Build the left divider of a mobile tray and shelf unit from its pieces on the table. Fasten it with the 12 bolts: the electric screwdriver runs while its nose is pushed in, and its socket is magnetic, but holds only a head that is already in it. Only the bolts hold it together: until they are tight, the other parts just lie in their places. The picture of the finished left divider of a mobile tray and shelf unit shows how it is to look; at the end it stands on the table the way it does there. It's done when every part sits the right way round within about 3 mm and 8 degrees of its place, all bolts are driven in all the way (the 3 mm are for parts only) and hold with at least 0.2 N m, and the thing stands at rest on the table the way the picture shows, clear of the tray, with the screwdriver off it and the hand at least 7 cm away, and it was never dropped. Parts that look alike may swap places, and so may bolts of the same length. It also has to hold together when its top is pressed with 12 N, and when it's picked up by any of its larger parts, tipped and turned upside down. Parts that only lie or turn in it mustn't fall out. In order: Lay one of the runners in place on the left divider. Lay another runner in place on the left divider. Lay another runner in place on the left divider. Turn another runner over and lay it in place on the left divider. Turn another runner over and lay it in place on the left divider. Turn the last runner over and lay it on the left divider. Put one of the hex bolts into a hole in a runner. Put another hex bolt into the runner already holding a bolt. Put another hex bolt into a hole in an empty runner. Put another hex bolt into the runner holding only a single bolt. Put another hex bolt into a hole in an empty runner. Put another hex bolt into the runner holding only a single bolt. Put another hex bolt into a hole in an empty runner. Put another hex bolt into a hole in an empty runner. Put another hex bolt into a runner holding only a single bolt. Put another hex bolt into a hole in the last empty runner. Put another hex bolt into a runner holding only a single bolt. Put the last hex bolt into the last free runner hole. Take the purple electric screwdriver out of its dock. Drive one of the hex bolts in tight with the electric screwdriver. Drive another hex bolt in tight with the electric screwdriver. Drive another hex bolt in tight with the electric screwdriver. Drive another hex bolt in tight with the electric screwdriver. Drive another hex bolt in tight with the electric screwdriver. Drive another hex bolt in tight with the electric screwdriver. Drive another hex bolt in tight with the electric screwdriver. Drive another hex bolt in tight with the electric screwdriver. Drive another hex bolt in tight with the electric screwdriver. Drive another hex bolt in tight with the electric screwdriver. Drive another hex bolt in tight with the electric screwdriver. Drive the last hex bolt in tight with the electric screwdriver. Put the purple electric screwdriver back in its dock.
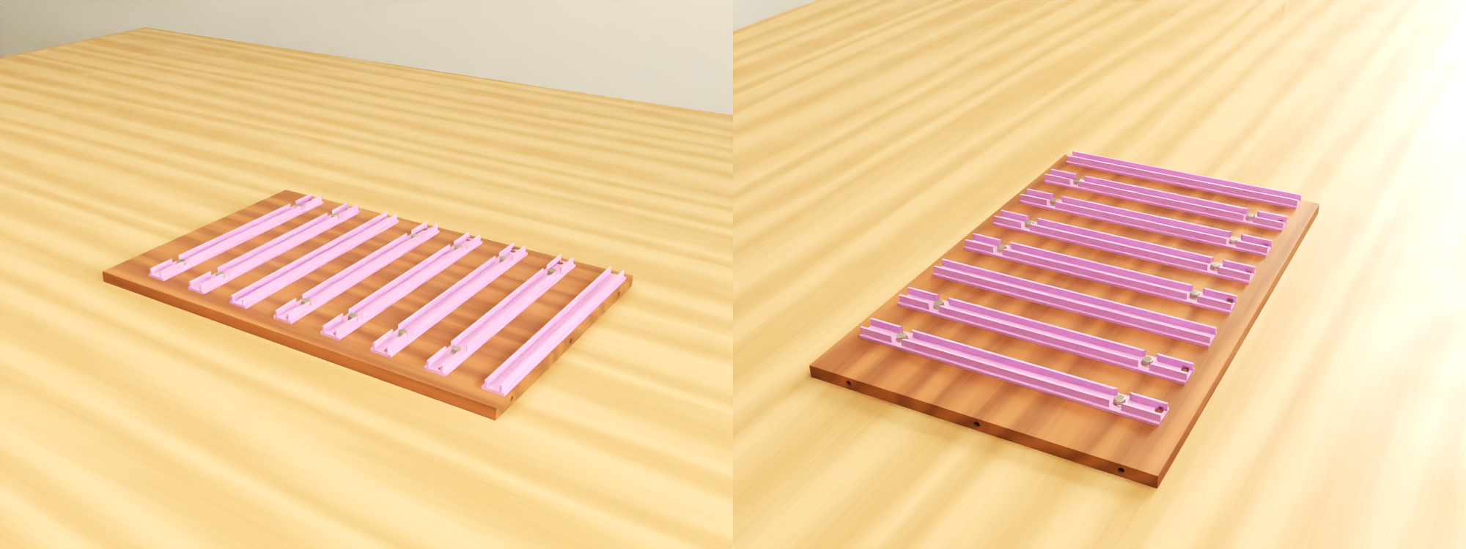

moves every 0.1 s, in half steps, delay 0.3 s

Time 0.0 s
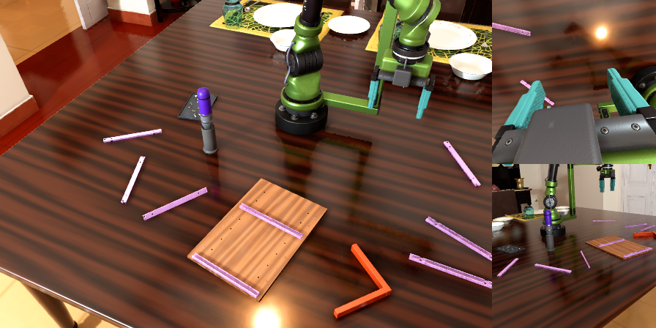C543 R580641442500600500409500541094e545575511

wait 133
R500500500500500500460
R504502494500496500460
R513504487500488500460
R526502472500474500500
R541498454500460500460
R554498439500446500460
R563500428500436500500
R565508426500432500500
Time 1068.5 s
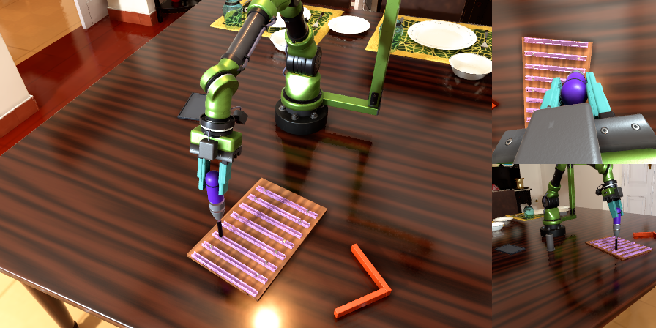C543 R478660403487595470407499537035e520586487

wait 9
R502498498
hold
R500500498
hold
R500502500
R500504500
hold
R500506500
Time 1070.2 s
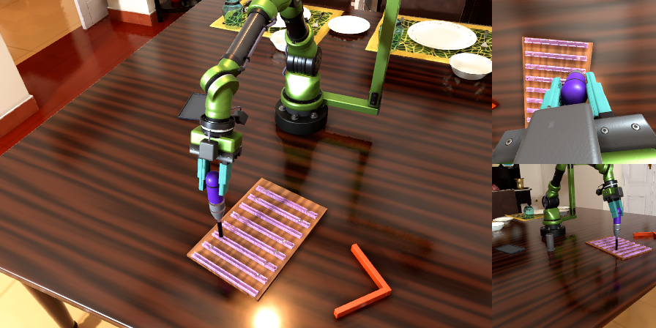C543 R478660403487595470407499537035e520586487

R500510500
R500512500
R500512498
hold
hold
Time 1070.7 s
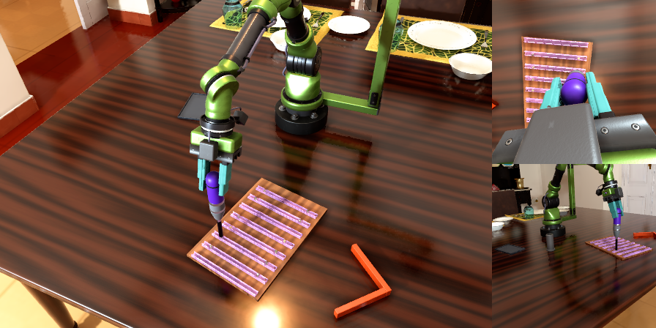C543 R478660403487595470407499537035e520586486

R500510500
hold
hold
R502510498
hold
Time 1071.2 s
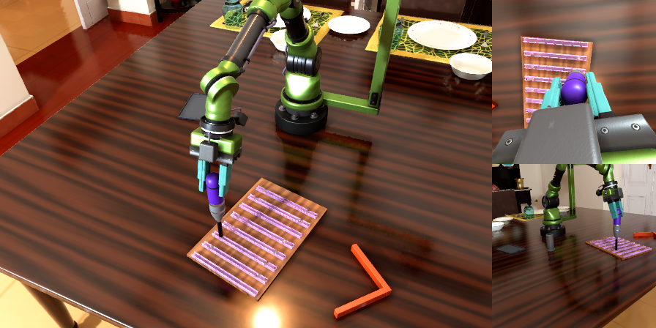C543 R478661403487595471407499537035e520586486

R500510498
hold
R500510500
hold
hold
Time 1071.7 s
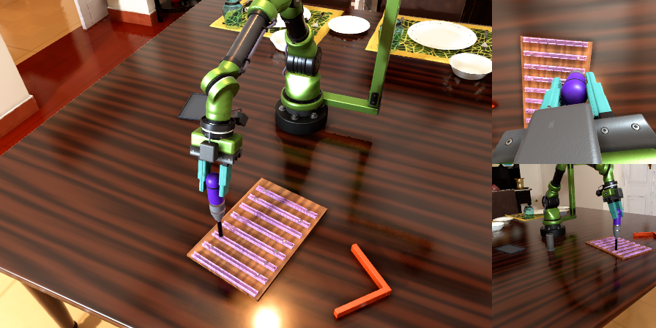C543 R478661403487595471407499537035e520586486

R500512498
hold
hold
R502514500
hold
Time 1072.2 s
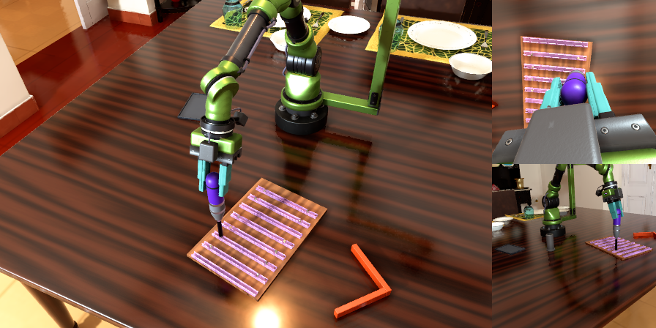C543 R478661403487595471407499537035e520586486

R500514498
hold
hold
hold
hold
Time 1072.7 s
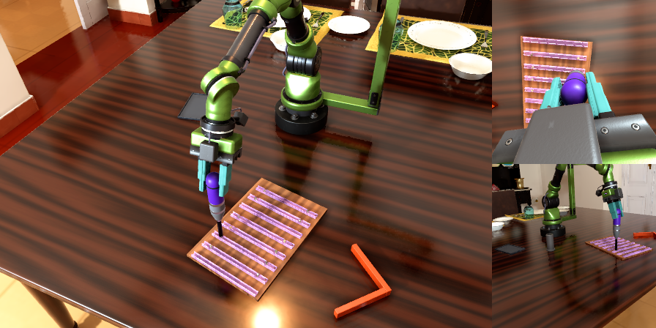C543 R478661403487595471407499537035e520586486

hold
hold
R502516498
hold
R502518500
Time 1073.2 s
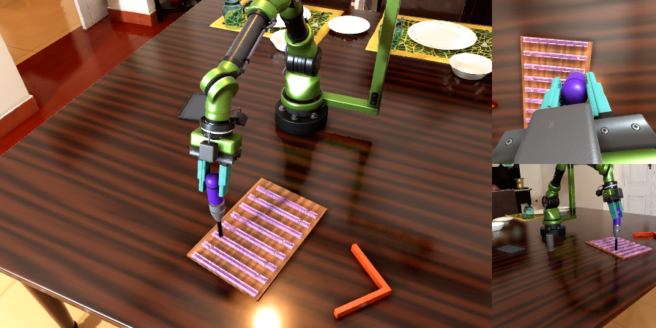C543 R478661403487595471407499537035e520586486

hold
R500518500
hold
hold
R502518498
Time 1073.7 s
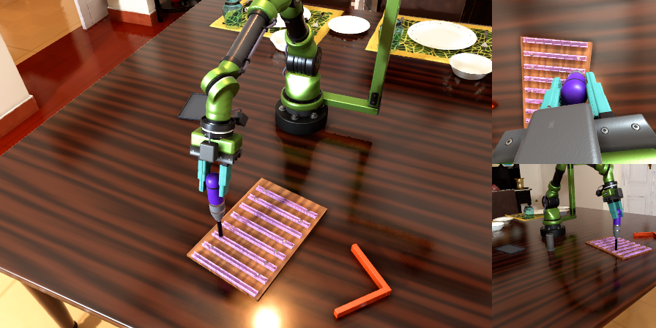C543 R478661403487595470407499537035e520586486

hold
hold
hold
hold
hold
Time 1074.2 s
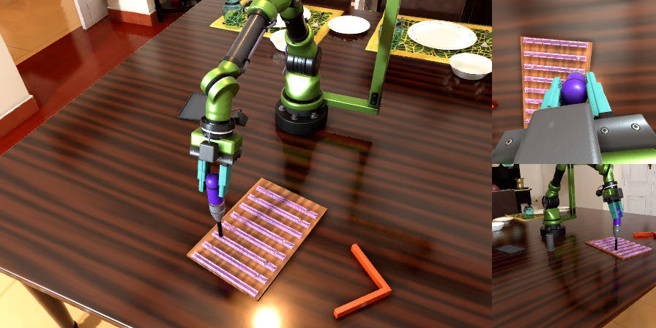C543 R478661403487595471407499537035e520586486

hold
hold
hold
R500512498
R500504498
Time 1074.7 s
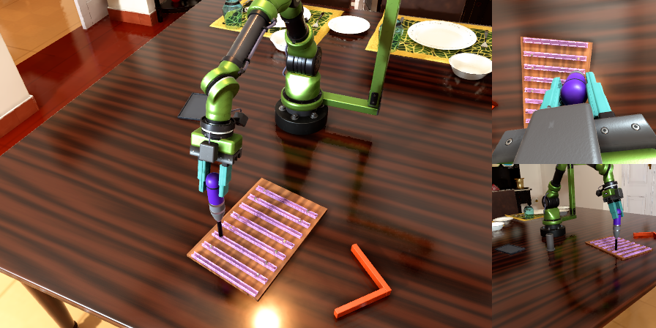C543 R478661403487595471407499537035e520586486

R500500500
R500496500
hold
hold
hold
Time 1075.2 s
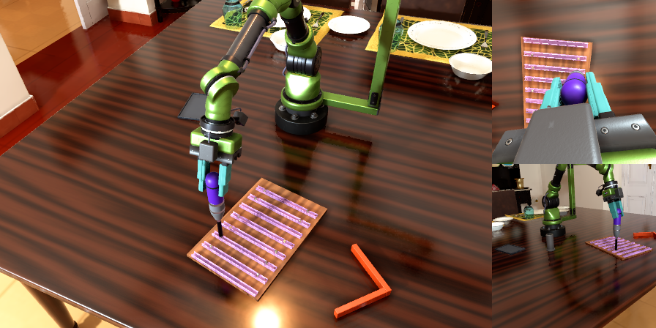C543 R478661403487595471407499537035e520586486

hold
hold
hold
hold
hold
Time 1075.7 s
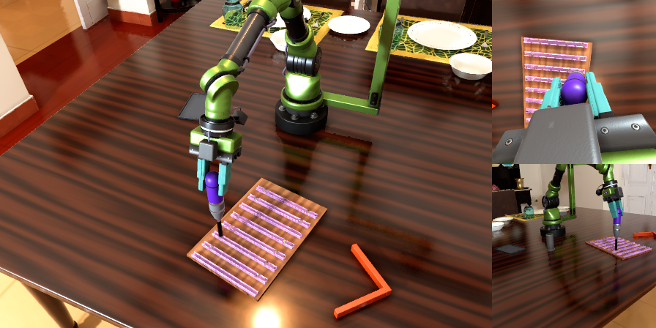C543 R477660403487595471407499537035e520586486

hold
hold
hold
hold
hold
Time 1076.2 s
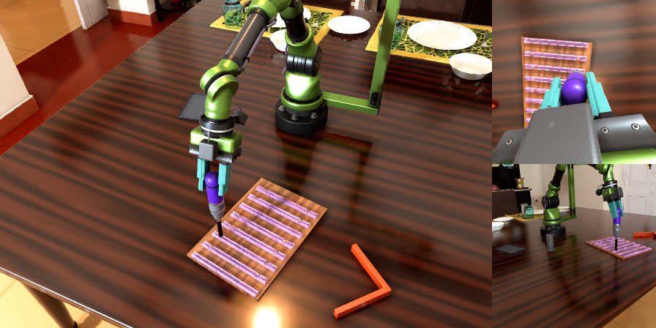C543 R478660403487595470407499537035e520586486

hold
hold
hold
hold
hold
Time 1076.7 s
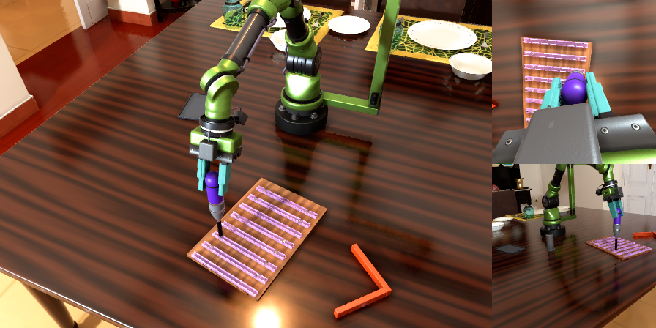C543 R478660403487595470407499537035e520586486

hold
hold
R500500498
R500498498
R500496498500500500500
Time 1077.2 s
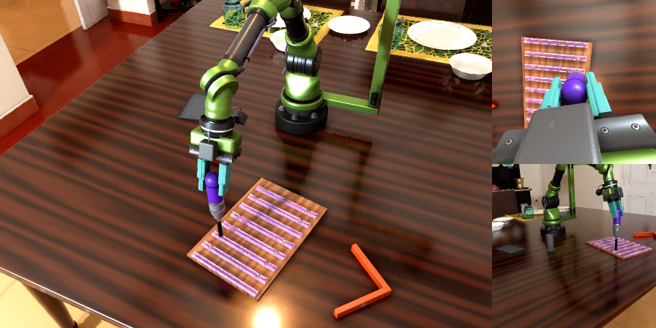C543 R478660403487595470407499537035e520586486

R500494500
R498492500
R498492500
hold
hold
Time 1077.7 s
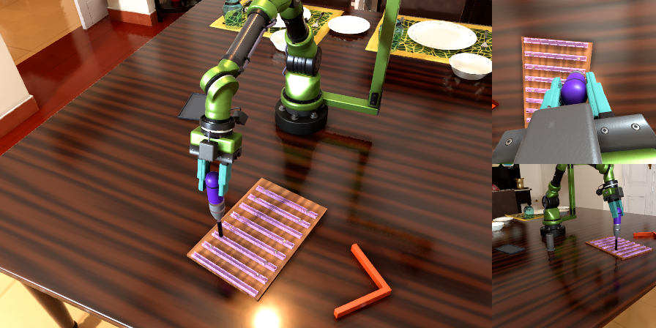C543 R478660403487595471407499537035e520586486

hold
hold
hold
hold
hold
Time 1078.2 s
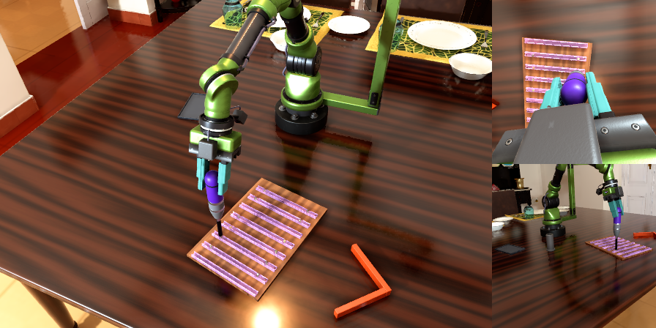C543 R477659402487595471407499537035e520586486

hold
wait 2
R504494500
R506490502
R516488503
R524488503
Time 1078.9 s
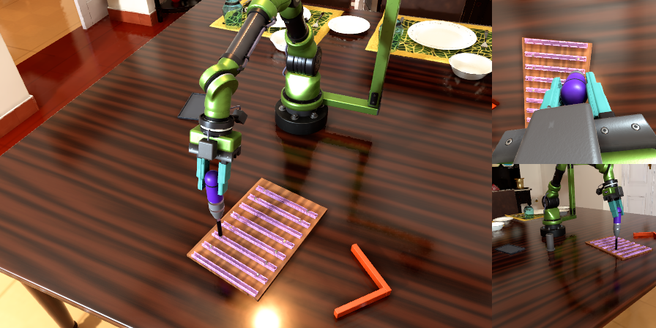C543 R477659402487595471407499537035e520586486

R528488504
R522492503498500498500
R514496503
hold
hold
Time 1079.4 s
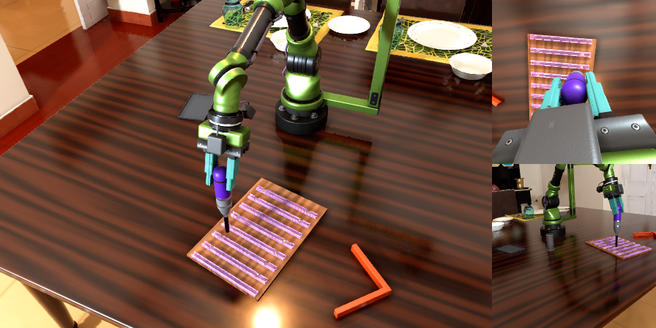C543 R482657403487595470407499537035e522585488

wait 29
R498498504498500500500
R489500513492500500500
R478502527482500497500
R467506540472500496500
R465510544470500496500
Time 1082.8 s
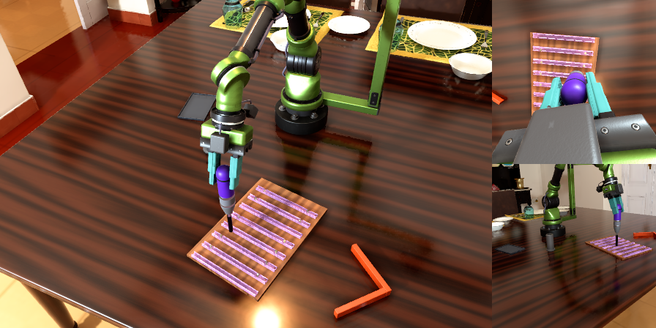C543 R483657404488594469407500537035e523584490

R474510532480500497500
R485508515490502499500
hold
R498500502
hold
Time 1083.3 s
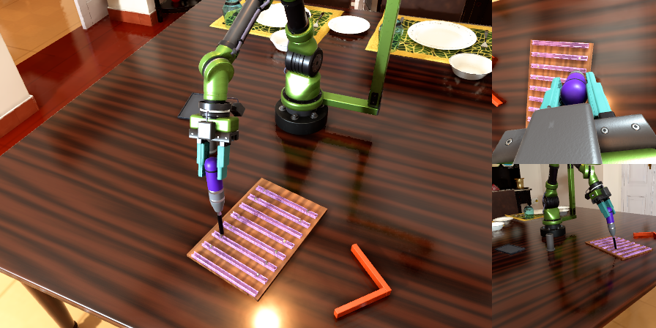C543 R476659412491586450407510535035e521580501

hold
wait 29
R504500500
R506504498
R506504498
hold
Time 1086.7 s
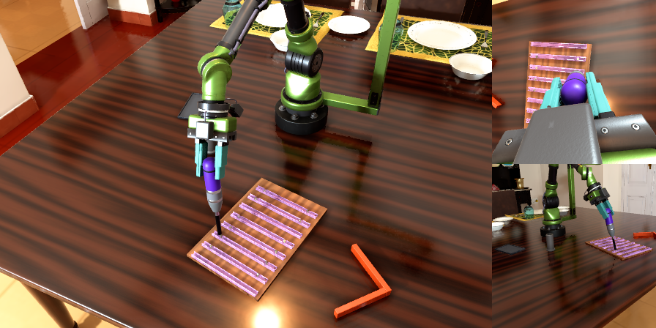C543 R475660413490586449407511536035e521579501

R502500500
hold
hold
hold
hold
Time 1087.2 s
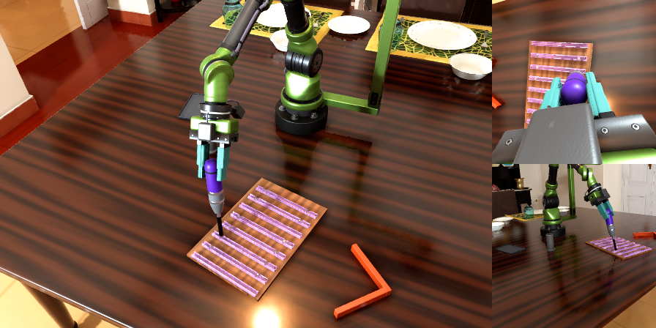C543 R476661413490586449407511536035e521579501

hold
hold
hold
hold
hold
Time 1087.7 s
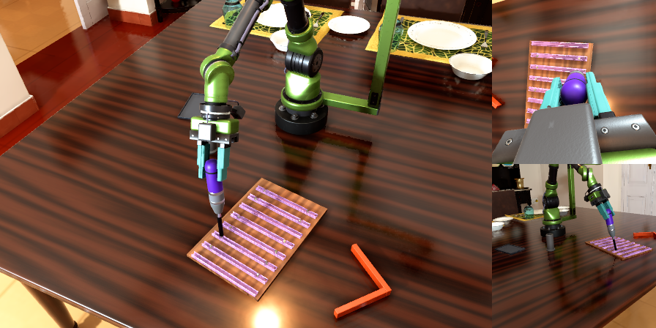C543 R477661413490586449407511536035e521579501

hold
hold
hold
R500500500
hold
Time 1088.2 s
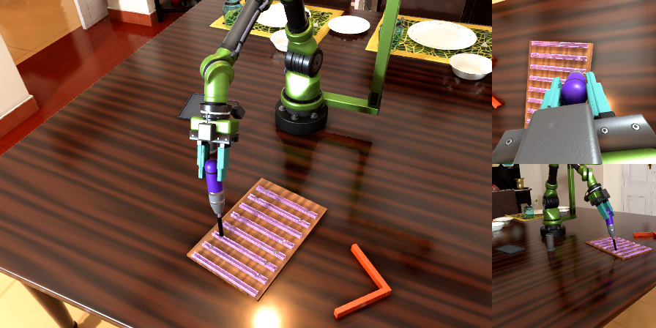C543 R477661413490586449407511536035e521579501

hold
hold
hold
hold
hold
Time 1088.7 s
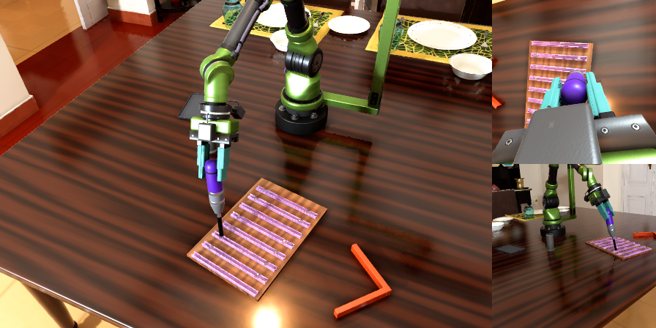C543 R477661412490586449407511536035e521579501

hold
hold
hold
hold
hold
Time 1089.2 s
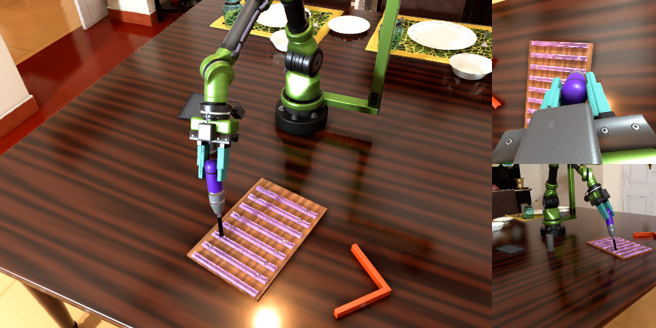C543 R477661413490586449407511536035e521579501

hold
R500498498
R500496494502500500500
R501494486506498500500
R501494480510498501500
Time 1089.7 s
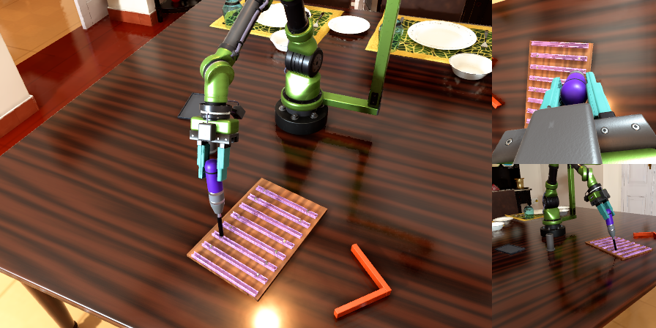C543 R477661413490586449407511536035e521579501

R504494472516500503500
R504496468520500503500
R504496466522500503500
R502498470520500503500
R503498482
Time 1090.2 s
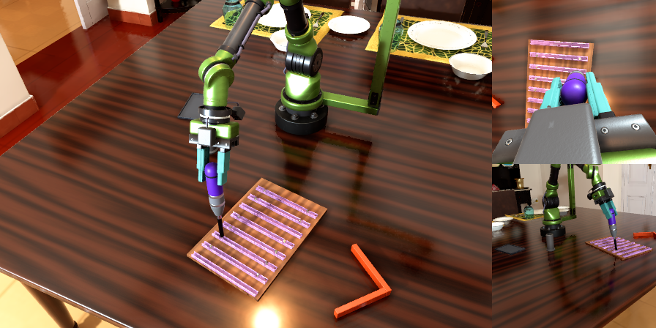C543 R477660409490590457407507536035e521582496

hold
R500498500
hold
hold
hold
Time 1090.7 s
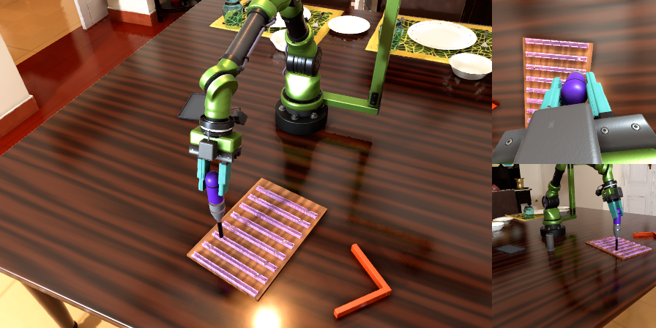C543 R478660403488594469407500537035e520586487

hold
hold
hold
hold
hold
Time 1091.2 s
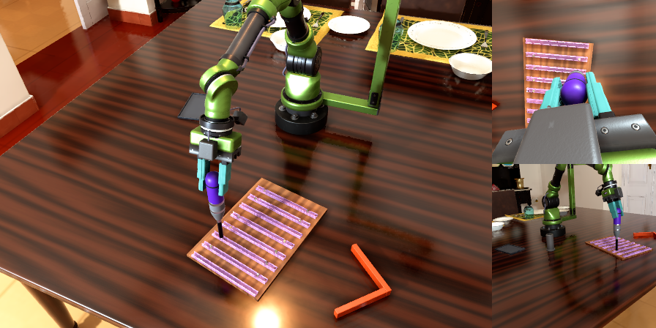C543 R478660403488594469407500537035e520586487

hold
hold
hold
hold
hold
